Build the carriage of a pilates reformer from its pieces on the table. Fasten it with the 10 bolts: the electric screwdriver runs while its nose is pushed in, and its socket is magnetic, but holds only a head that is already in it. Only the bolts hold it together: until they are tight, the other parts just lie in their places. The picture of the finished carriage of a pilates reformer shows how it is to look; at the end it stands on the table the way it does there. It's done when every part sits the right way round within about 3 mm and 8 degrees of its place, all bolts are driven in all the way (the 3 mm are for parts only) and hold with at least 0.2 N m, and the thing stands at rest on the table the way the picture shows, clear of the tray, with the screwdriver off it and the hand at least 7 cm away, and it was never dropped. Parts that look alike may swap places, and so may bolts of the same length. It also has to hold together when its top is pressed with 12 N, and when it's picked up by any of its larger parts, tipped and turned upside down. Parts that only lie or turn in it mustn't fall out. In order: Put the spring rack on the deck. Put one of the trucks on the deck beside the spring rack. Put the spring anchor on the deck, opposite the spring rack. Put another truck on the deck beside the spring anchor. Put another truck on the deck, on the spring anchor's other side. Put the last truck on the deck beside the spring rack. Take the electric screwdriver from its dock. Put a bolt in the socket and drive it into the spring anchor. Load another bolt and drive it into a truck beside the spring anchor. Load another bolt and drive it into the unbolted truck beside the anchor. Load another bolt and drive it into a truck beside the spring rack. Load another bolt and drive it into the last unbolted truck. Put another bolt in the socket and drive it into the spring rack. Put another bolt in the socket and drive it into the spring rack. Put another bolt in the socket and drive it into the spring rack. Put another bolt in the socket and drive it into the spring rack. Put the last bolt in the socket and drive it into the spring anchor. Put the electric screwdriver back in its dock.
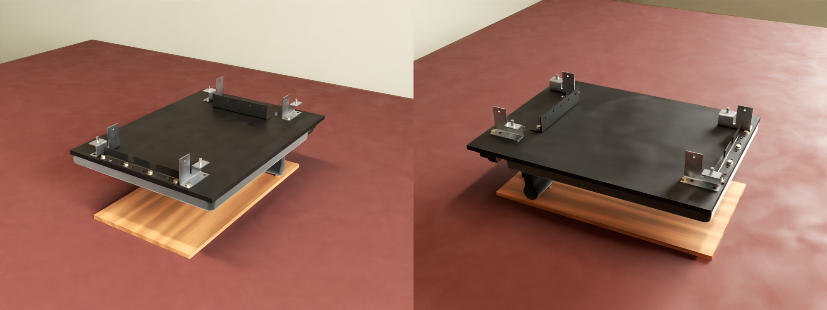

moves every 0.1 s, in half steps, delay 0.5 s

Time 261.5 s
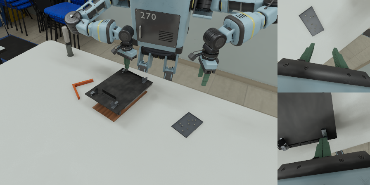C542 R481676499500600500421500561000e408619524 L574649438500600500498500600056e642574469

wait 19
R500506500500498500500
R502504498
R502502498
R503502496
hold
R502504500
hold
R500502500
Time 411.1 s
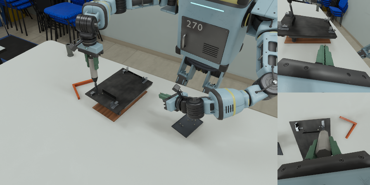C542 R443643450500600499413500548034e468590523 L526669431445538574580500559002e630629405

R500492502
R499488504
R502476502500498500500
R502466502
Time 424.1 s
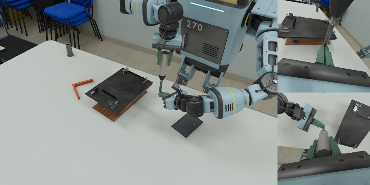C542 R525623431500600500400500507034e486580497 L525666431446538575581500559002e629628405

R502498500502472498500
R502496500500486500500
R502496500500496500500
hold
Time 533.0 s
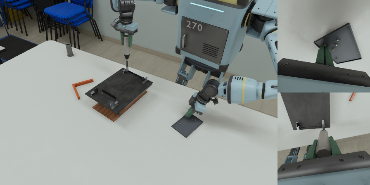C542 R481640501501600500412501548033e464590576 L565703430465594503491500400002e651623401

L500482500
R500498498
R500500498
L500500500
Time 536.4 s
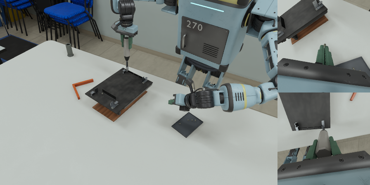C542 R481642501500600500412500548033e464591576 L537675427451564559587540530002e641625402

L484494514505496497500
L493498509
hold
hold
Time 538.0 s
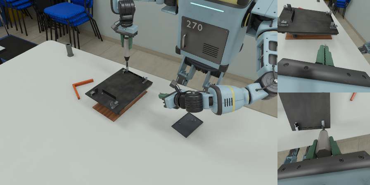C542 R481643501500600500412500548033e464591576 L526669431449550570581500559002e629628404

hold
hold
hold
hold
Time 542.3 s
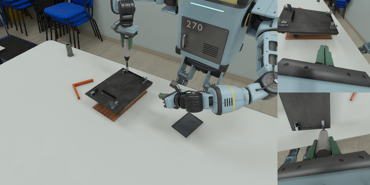C542 R481643501500600500412500548033e464591576 L526669431449550570581500559002e629628404

R500492502
R500488500500498500500
R500480500
R500472500
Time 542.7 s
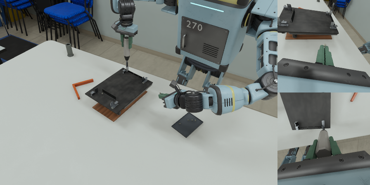C542 R481642501500600500411500546033e464591576 L526669431449550570581500559002e629628404

R498460500e498482498
R500452500500502500500
R505446493500506500500
R513442482500506500500 L500498500
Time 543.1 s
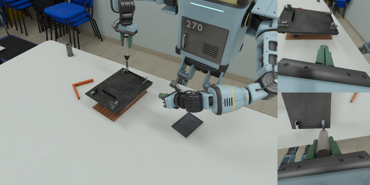C542 R481641501500600499410501544033e464591576 L526669431449550570581500559002e629627404

R523454465502506500500
R532468446
R542484429500502500500
R550492422e497488407
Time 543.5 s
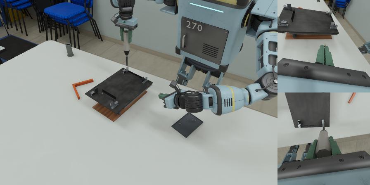C542 R481632501501600499411501545033e464588576 L526669431449550570581500559002e629628404

R549498426
R548498430
R549498424
R552496419
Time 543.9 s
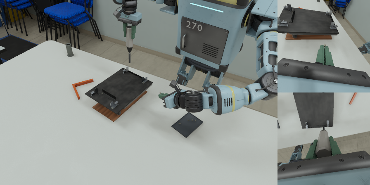C542 R486623492500600500412500548033e462585565 L526669431449550570581500559002e629628404

R554496417
R554496417
R554498419
R550500420e544488419
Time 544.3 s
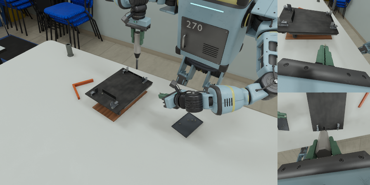C542 R497623475500600500412500548033e462583545 L526669431449550570581500559002e629628404

R545500426
R542498431
R542500435
R541496439
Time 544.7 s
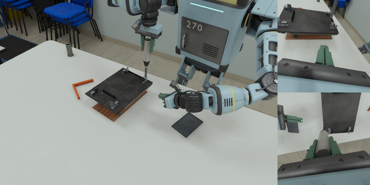C542 R509623457500600500412500548033e468582523 L526669431449550570581500559002e629628404

R531496454
R518496470
R508498487
L500498500
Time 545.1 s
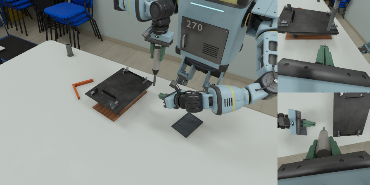C542 R519623440500600500412500548033e478580507 L526669431449550570581500559002e629627404

hold
hold
hold
hold
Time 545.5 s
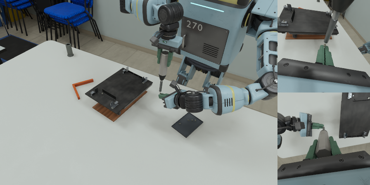C542 R525623431500600500412500548033e486579497 L526669431449550570581500559002e629627404

hold
hold
hold
hold
hold
hold
R500496500
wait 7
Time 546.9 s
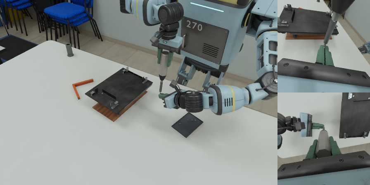C542 R525623431500600500412500548033e486579497 L526669431449550570581500559002e629627404

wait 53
L498496500
L498492500
L498492500
L500492500
L500492500
hold
L500496500
hold
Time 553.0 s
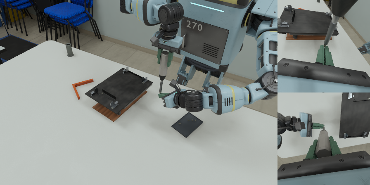C542 R525623431500600500412500548033e486579497 L526668431449550570581500559002e629627404

L500496500
hold
hold
L500496500500500500500
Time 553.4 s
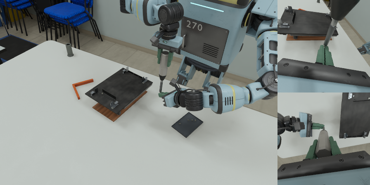C542 R525623431500600500412500548033e486579497 L525667431449550570581500559002e629626404

hold
hold
L500496500
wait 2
L500496500
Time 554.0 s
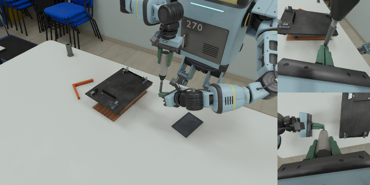C542 R525622431500600500412500548033e486579497 L526666431449550570581500559002e629626403

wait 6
L502498500
L504498499
hold
L504496501
hold
L502498500
hold
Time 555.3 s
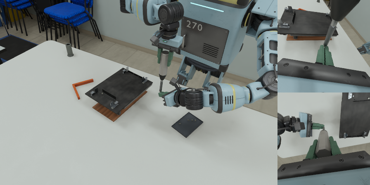C542 R525622431500600500412500548033e486579497 L526666431449551570581500559002e629626403

hold
hold
hold
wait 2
R498500500500494502500
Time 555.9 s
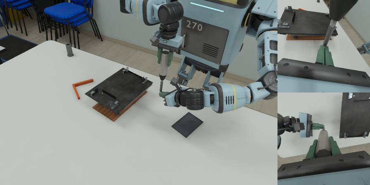C542 R525622431501600500412501548033e486579497 L526666431449550570581500559002e630626403

R500500500500484502500 L500498500
R500500500500472502500 L498498500
R500500500500460502500
R500500500500446500500 L498500500
R502500500500432500500
R502498500500424500500
R502498500500422500500
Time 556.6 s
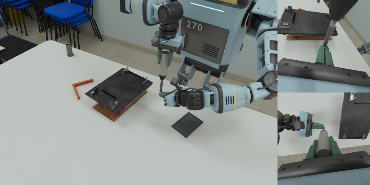C542 R525622431501600500409501540033e486579497 L526666431449550570581500559002e630626403

R502498502500428500500
R502498502500442500500
R500498500500456498500
R500498500500468498500
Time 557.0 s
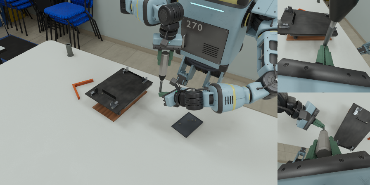C542 R525623431500600500400500497034e486580497 L526666431449550570581500559001e629626403

R500498500500482500500
hold
R500498500500498500500
hold
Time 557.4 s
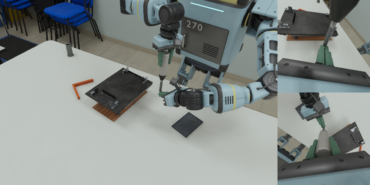C542 R525623432500600500414500449034e486580497 L526666431449550570581500559002e629626403

hold
hold
hold
L500502502500500500514
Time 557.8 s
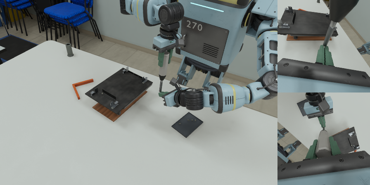C542 R525623431500600500420500440033e486581497 L526666431449550570581500559002e629626403

L500502502500500500508
hold
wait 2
L502500500
hold
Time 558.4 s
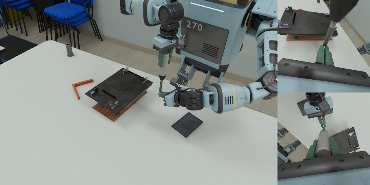C542 R525623431500600500420500439033e486581497 L526666431449550570581500559010e629626403

R500496500500502500500
R500496500500506500500 L500502498
R500498500500516500500 L503508496
R500498500500534500500 L505510495
R500498502500556500500 L508510489
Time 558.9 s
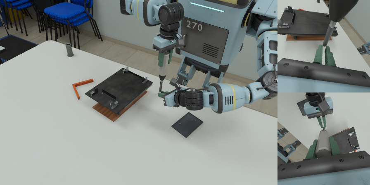C542 R525623431500600500420500439033e486581497 L526666431449550570581500559009e629626403

R500496502500576500500 L510506483
R500496500500590500500 L515502480
R500496500500592500500 L517498480
R502498500500578500500 L512496486
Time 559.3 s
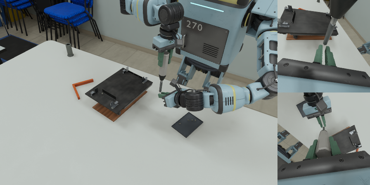C542 R525623431500600500415500447034e486581497 L526667430449550570581500559009e629626404

R500498502500560500500 L505496493
R500496502500544500500 L503496496
R500496500500530500500
R500498500500514500500
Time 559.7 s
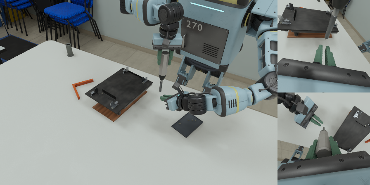C542 R525623431500600500400500505034e486580497 L529668426449550570581500559009e631627403

R500498500
hold
R500496500500500500500
hold
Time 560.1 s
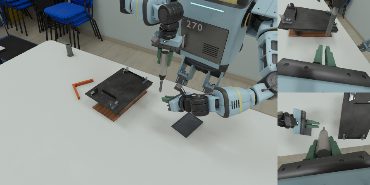C542 R525622432500600500411500545033e486580497 L530667425449550570581500559009e632626403

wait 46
R499498504 L500502500496502501500
R494498513 L504506499487506504500
R484500528 L511514495473514508500
R471500548 L517524492454524514500e508476487
R461500563 L522530491439534516500
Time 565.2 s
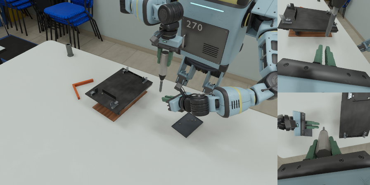C542 R525622432500600500413500548033e486580497 L530667425449550570581500559009e632626403

R455498576 L526532488435540515500
R452498582 L526532488434544513500
R448496583 L528536486430552508500
R448496583e457498589 L531538484429562504500
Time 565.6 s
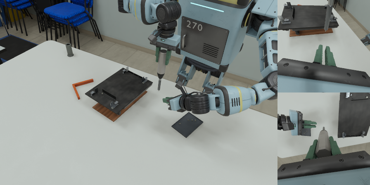C542 R523623436500600500412500548033e483580499 L532670424452558565585512552009e633625402

R449496586 L533536482430568498500
R452494584 L533534481434568493500
R452496584 L533534481439566487500
R450498584 L531534482448560484500
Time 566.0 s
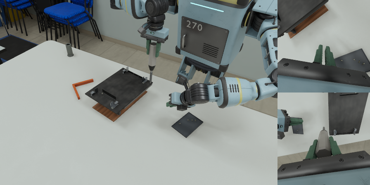C542 R512623453500600499413500548033e472582514 L537677421461581544592539509009e634619399

R447500585 L528534486464546485500
R450502582 L523536491477528489500
R453504574 L521540493487514494500
R461508561 L519538497494506497500
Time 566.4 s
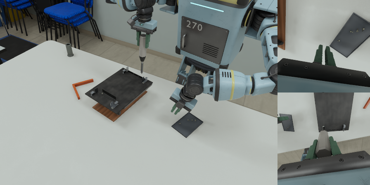C542 R501622471500600499413501548033e464582534 L544684417478597512580525446009e631613398

R473522545 L512528498
R486534526 L508518499
R494540511
R500542502e503508510 L500502498
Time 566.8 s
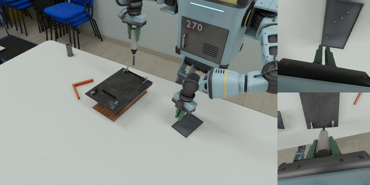C542 R490623490500600500413501548034e461584557 L549692415488599492560501420009e626612398

R500536500
R500528500
R500522500
R500508498
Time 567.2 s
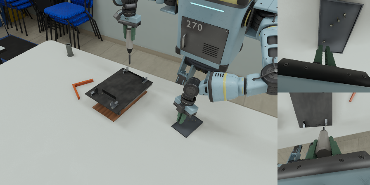C542 R485629499500600500413500548033e463587571 L552698415489599491559499419009e627615399

R500500500
hold
hold
hold
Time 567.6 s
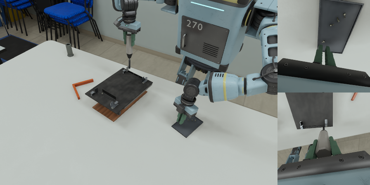C542 R485638499501600500413500548033e463589572 L552698414489599491559499419009e627614399

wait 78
L500500500500502500500
R500500500 L500502502499506504500
R498504500 L498504502497510508500
R498504500 L498508502494516511500
R498502498 L496510501492520515500
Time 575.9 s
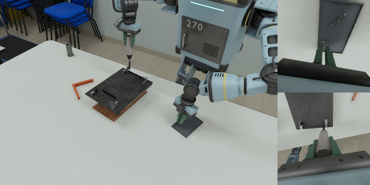C542 R485638499500600500413500548033e463589572 L552698414489599491559500419009e627614399

L495512503490522517500
L495512503490522517500
L498512502494516513500
L500514502497510508500
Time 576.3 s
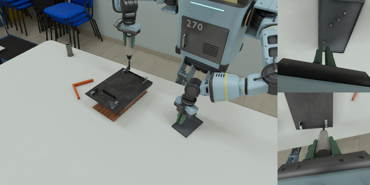C542 R485639499500600500413500548033e463590572 L551699415484598490554500416009e628615399

L500512502497504504500
L500510500
L500508500
hold
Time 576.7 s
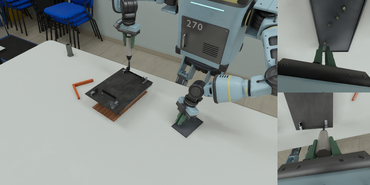C542 R484640498500600500413500548033e463590572 L550701415471595487540500408009e632616399

L500508500500500500491
hold
L500506498
hold
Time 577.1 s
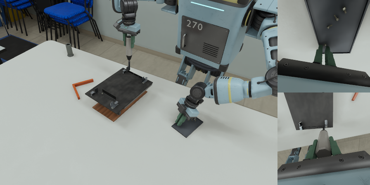C542 R484639498500600500413500548033e463590572 L550703416468594487537500407009e633618399

hold
hold
hold
hold
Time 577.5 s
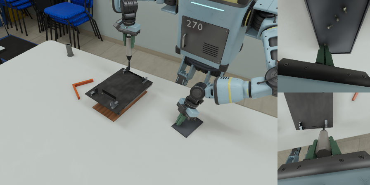C542 R484640498500600500413500548033e463590572 L550703416467594487537500407002e633618399

hold
hold
hold
R500498500
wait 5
R500500498 L502500498
L502490498
R502500500 L500476498
R502498500 L498464498
R500500500 L500458500
L502464500e500476488
L500474500
R500498500 L502486502
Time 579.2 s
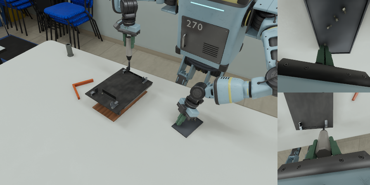C542 R484640498500600500413500548033e463590572 L550702416468594487537500407002e634617399

hold
R502500500 L500500500
hold
R502500500
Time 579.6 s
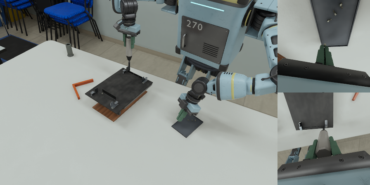C542 R485640498500600500413500548033e463590572 L550694415467594487537500407002e635613397

R500500500
hold
hold
hold
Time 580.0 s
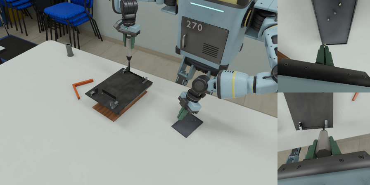C542 R485640498500600500413500549033e463591572 L550692416468594487538500407002e635611396

hold
hold
hold
hold
